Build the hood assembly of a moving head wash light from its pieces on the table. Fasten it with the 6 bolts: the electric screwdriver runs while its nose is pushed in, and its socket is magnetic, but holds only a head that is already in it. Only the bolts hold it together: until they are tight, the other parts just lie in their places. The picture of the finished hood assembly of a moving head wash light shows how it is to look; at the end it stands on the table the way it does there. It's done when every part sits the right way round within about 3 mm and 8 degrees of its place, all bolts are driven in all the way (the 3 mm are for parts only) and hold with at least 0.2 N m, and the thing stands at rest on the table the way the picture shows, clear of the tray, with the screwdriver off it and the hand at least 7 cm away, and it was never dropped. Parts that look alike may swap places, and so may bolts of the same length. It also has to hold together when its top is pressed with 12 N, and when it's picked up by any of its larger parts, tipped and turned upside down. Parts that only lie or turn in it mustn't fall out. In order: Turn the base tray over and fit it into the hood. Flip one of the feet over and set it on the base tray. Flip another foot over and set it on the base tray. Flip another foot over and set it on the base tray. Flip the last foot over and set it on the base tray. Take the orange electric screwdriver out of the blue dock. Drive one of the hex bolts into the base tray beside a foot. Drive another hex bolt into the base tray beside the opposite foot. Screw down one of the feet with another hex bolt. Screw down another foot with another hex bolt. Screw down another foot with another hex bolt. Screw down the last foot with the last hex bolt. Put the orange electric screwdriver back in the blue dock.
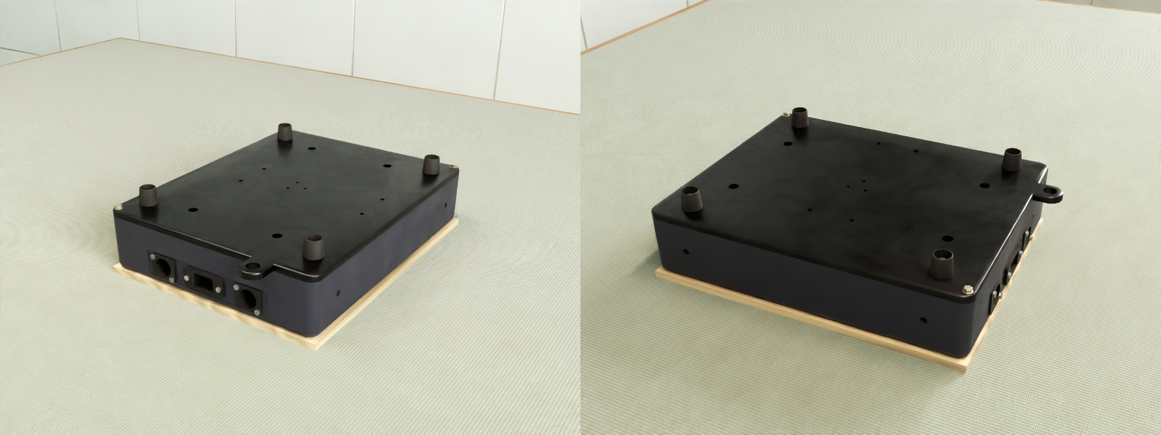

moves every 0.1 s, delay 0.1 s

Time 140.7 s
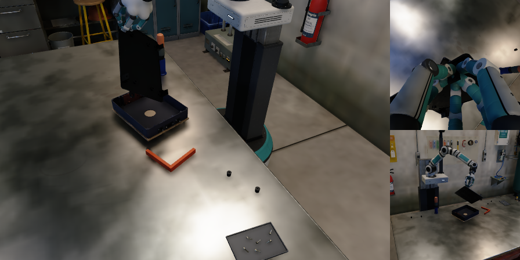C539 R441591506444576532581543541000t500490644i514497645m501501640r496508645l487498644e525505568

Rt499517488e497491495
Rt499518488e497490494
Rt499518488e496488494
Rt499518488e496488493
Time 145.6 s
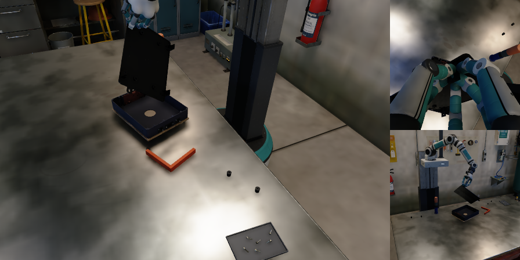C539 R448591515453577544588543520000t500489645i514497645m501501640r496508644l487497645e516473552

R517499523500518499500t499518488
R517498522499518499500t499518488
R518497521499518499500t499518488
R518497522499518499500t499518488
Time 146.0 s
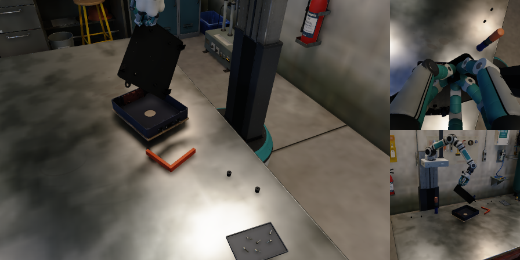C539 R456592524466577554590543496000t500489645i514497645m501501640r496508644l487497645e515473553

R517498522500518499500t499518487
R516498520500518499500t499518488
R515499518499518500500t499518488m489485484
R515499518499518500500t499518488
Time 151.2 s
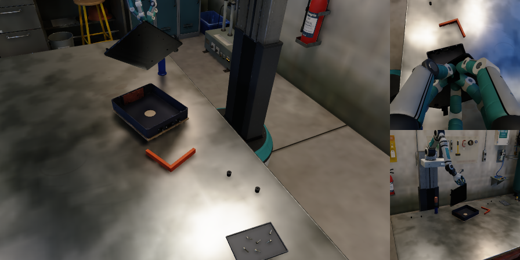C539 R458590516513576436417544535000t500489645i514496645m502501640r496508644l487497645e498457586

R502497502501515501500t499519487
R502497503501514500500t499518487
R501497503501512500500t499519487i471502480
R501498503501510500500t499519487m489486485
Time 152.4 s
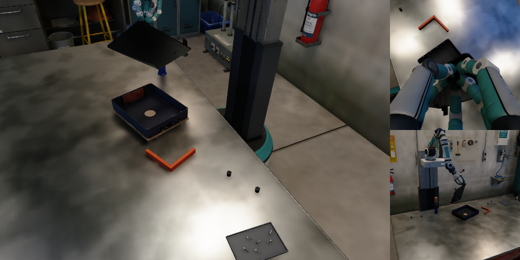C539 R458590517492577436432543559000t500489645i514496645m501501640r496508644l487497645e504452585

Rt499519487
Rt499519487
Rt499519487
R501497502t499519487
Rt499519487
Rt499519487
Rt499519487e504503502
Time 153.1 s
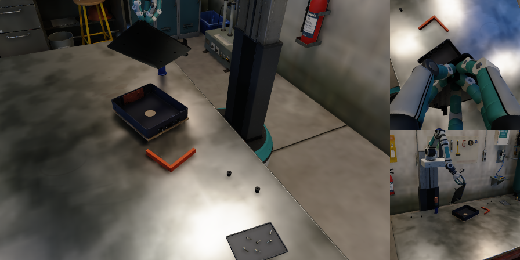C539 R458590516492577436432543559000t500489645i514496645m501501640r496508644l487497645e504452585

Rt499519487
R501497503t499519487e508505505
Rt499519487e509505505
Rt499519487e510507506
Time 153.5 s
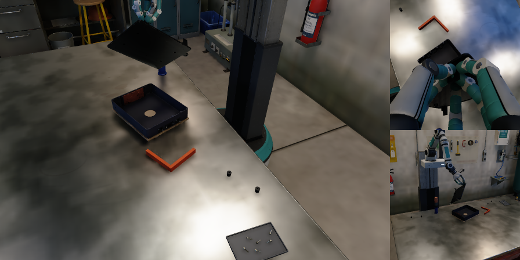C539 R458590517492577436432543559000t500489645i514496645m501501640r496508644l487497645e506454587

Rt499519487e510507506
Rt499519487e511508506
Rt499519487e512509507
Rt499519487e512510507
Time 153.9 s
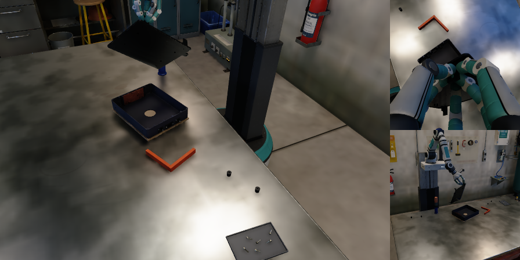C539 R458590517492577436432542559000t500489645i514496645m501501640r496508644l487497645e511457590

R501497502t499519487e513511507
Rt499519487e513511508
Rt499519487e513513508
Rt499519487e514514508
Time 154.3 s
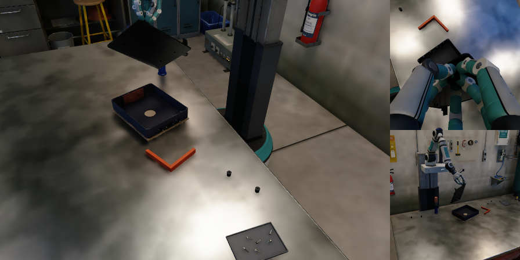C539 R458589517492577436432542559000t500489645i514496645m501501640r496508644l487497645e516462593

Rt499519487e514514508
Rt499519487e514515508
Rt499519487e513516508
R501498502501500500500t499519487e513516508
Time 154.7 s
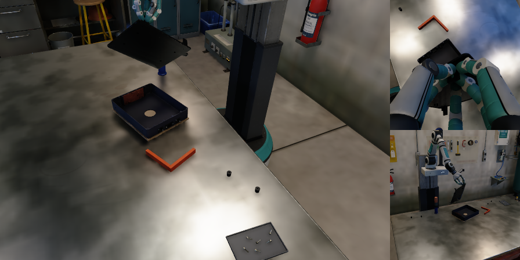C539 R458589517492577436432542560000t500489645i514496645m501501640r496508644l487497645e522468597

Rt499519487e513516508
Rt499519487e512516507
Rt499519487e511516507
Rt499519487e511516507
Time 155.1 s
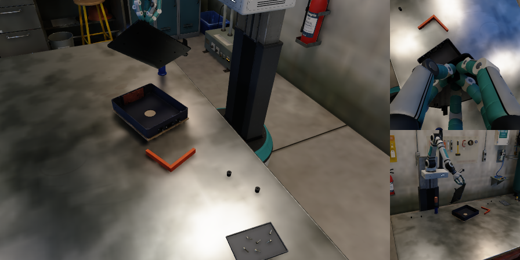C539 R458589517492577437432542560000t500489645i514496645m501501640r496508644l487497645e527475600

Rt499519487e510516506
Rt499519487l529501478e509515505
Rt499519487e508513505
Rt499519487e507513504
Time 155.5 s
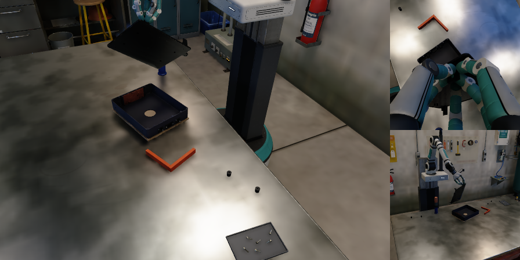C539 R458589517492577436432542560000t500489645i514496645m501501640r496508644l487497645e530480603

Rt499519487e506512503
Rt499519487e505510503
Rt499519487e504509502
R501499502t499519487
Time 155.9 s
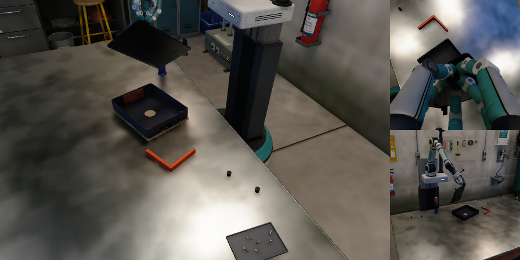C539 R458589517492577437432542560000t500489645i514496645m501501640r496508644l487497645e533484604

Rt499519487i471503480e502506501
Rt499519487
Rt499519486
Rt499519486
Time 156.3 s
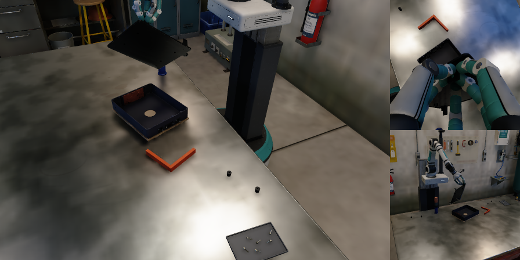C539 R458590517492577437432542560000t500489645i514496645m501501640r496508644l487497645e534487605

Rt499520486
Rt499520486
Rt499520486
Rt499519486
Rt499519486
Rt499520486
Rt499520485
Rt499520486
Rt499520486
Rt499520486
Rt499519486
Rt499519486
Rt499520486
Rt499520486
Rt499520486
Rt499520486
Rt499520486
Rt499520486
Rt499519486l529502478
Rt499520486
Rt499520486
Rt499520486
Rt499520486
Rt499520486
Rt499520486
Rt499520486
Rt499520486
Rt499520486
Rt499520486
Rt499520486i471503479
Rt499520486
Rt499519486
Rt499519486
Rt499520486
Rt499520486
Rt499520486
Rt499519486
Rt499519486
Rt499520486m489487485
Rt499520486
Rt499520486
Rt499520486
Rt499520486
Rt499520486
Rt499520486
Rt499520486
Rt499520486
Rt499520486
Rt499520486
Rt499520486
Rt499520486
Rt499520486
Rt499520486
Rt499520486
Rt499520486
Rt499520486
Rt499520486
Rt499519486
Rt499519486
Rt499519486
Rt499519486
Rt499519486
Rt499519486
Rt499519487
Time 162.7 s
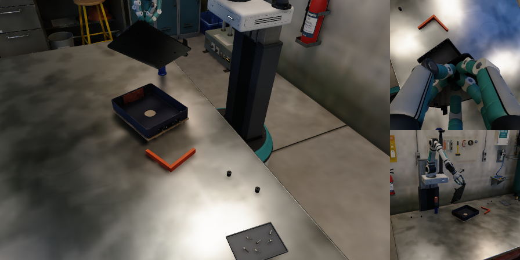C539 R458590517492577436432542560000t500489644i514496645m501501640r496508644l487497645e534487605

Rt499519487
Rt499519487
Rt499519487
Rt499519487
Rt499519487
Rt499519487
Rt499519487
Rt499519487
Rt499519487i471504479
Rt499519487
Rt499519487
Rt499519487
Rt499519487
Rt499519487
Rt499519487
Rt499519487
Rt499519487
Rt499519487
Rt499519487
Rt499519487
Rt499519487
Rt499519487
Rt499519487
Rt499519487
Rt499519487m488487486
Rt499519487
Rt499519487
Rt499519487
Rt499519487m488487485
Rt499519487
Rt499519487
Rt499519487
Rt499519487
Rt499519487
Rt499519487
Rt499519488
Rt499519488
Rt499519487
Rt499518488
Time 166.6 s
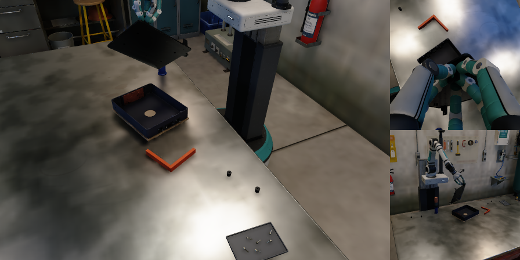C539 R458590517492577436432542560000t500490645i514497645m501501640r496508644l487497645e534487605

Rt499518488
Rt499518488
Rt499518488
Rt499518488
Rt499518488
Rt499518488
Rt499518488
Rt499518488
Rt499518488
Rt499518488
Rt499518488
Rt499518488
Rt499518488
Rt499518488
Rt499518488
Rt499518488
Rt499518488
Rt499518488
Rt499518488
Rt499518488
Rt499518488
Rt499518488
Rt499518488
Rt499518488l529503478
Rt499518488
Rt499518488
Rt499518488
Rt499518488
Rt499518488
Rt499518488
Rt499518488
Rt499518488
Rt499518488
Rt499518488
Rt499518488
Rt499518488
Rt499518488
Rt499518488
Rt499518488
Rt499518488
Rt499518488
Rt499518487
Rt499518487
Rt499519487
Rt499519487
Rt499519487
Rt499518488
Rt499518488
Rt499518487
Rt499519487
Rt499519487
Rt499519487
Rt499518487
Rt499518487
Rt499519487
Rt499519487
Rt499518487
Rt499518487
Rt499518487
Rt499518487
Rt499518487
Rt499518487
Rt499518487
Rt499518487
Rt499518487
Rt499518487
Rt499518487
Rt499518487
Rt499518487
Rt499518487
Rt499518487
Rt499518487
Rt499518487
Rt499518487
Rt499518487
Rt499518488
Rt499518488
Rt499518488
Rt499518487
Rt499518487
Rt499518487
Rt499518488
Rt499518488
Rt499518488
Rt499518488
Rt499518487i471505478
Rt499518487
Rt499518488
Rt499518488
Rt499518488
Rt499518488
Rt499518488
R501498502t499518488
R501502500501501500500t499518488
R502507497501503500500t499518488
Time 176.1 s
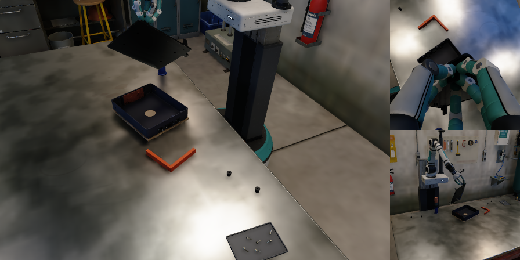C539 R458590517492577436432542560000t500490644i514497645m501501640r496508644l487497645e534487605

R503515494501505500500t499518488
R505520492501507500500t499518488
R504518494501506500500t499518488
R504513496501504500500t499518488
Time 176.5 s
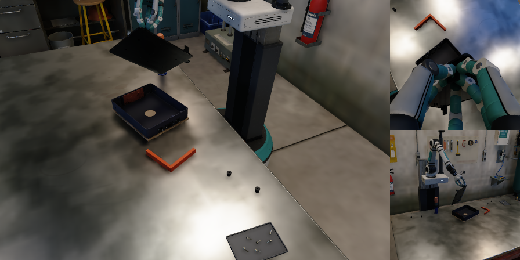C539 R459596514488577437436542564000t500490644i514497645m501501640r496508644l487497645e532488602

R502511500501503500500t499518488
R501512501t499518488l529504478
R500515502t499518488
R500519502t499518488
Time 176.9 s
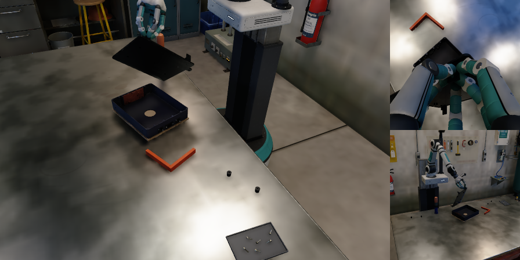C539 R459603512485577438439542567000t500490644i514497645m501501640r496508644l487497645e529489599

R500519502t499518488
R500514502t499518488
R501510499502499500500t499518488
R501509494503499500500t499518488
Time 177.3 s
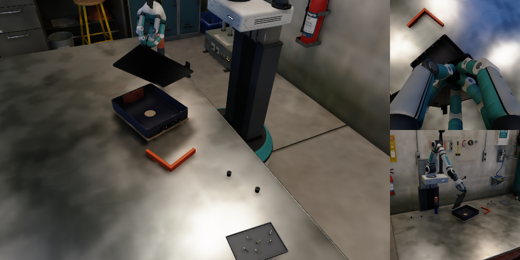C539 R459611512485577438439542567000t500490644i514497645m501501640r496508644l487497645e525492596

R500511484506499499500t499518488
R499513475509499498500t499518488
R499516470510499498500t499518488
R499518470511499499500t499518488
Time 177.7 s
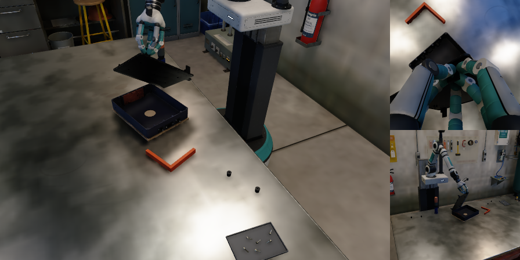C539 R459617505487582444438537569000t500490644i514497645m501501640r496508644l487497645e522495590

R500521471511498499500t499518488m489486485
R500522472510498498500t499518488
R500525474510498498500t499518488l528504478
R500526475510499498500t499518488
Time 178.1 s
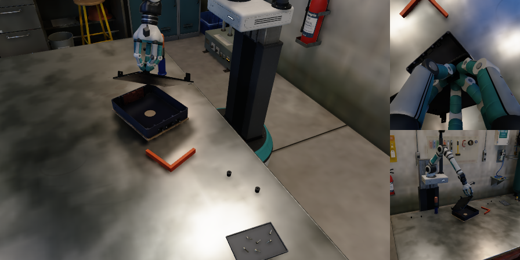C539 R458628491491591460437526573000t500489645i514497645m502501640r496508644l487497645e515507574

R499528477510499498500t499519487r514478479
R498529478510498498500t499519487i471504479
R496531480509498499500i472507479l526506480
R495531481509498499500
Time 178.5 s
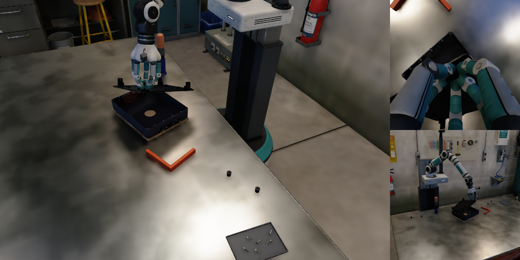C539 R457641481494597475436516575000t500489645i514497645m502500640r496508644l487497645e511522561

R495531482508498498500
R495531483508499498500t500520486
R496529487508499499500
R498525490507498499500
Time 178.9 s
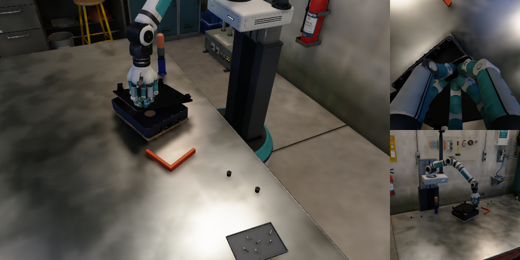C539 R455654474497599487435508576000t500488645i514498645m501500640r496508644l487498645e508537553

R498518494504498499500
R499512497503499500500
R500506499
hold
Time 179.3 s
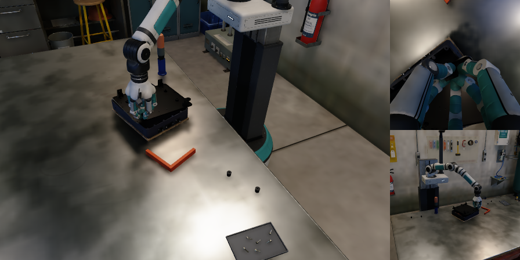C539 R454664471498600497434501575000t500488645i514499645m501501640r496508644l487498645e506554548

R500498501
hold
hold
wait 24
R500498498500500500500
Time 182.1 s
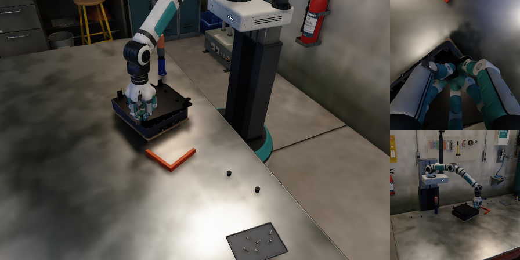C539 R454664471498600497434501575000t500488645i514499645m501500640r496508644l487498645e506554548

R499498494
R500501494501499500500
R501503496
R501505499
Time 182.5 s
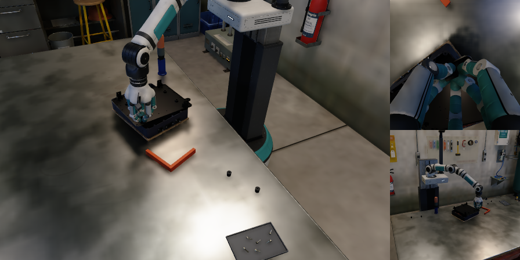C539 R454665469499600499434500575000t500488645i514499645m501501640r496508644l487498645e506558547

R500505500500500500500
R500506501501500500500
R501506501
hold
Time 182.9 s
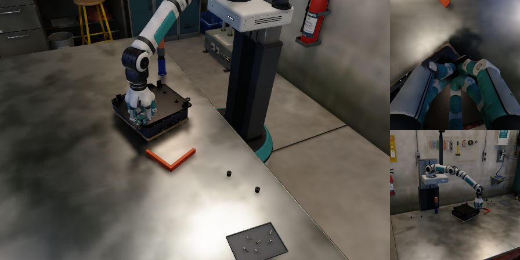C539 R454668468499600501434499575000t500488645i514499645m501500640r496508644l486498645e506563546

R501501501
hold
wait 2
R501503501t500519486i473505480m490487486r514478480
Rt500510492i483502488m496496494r507488489l516503488
